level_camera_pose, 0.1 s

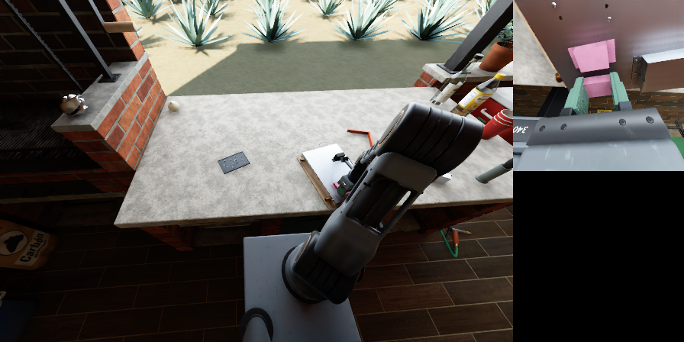R 388 655 369, 0 100 1, 95 0 32, 36. Base. Head -4 54. Camera 716, 0 81 59, 100 0 0
R597664342500600501595500532036 B500500500 E500500

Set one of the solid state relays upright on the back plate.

R597665342500600501595500532001 E499500
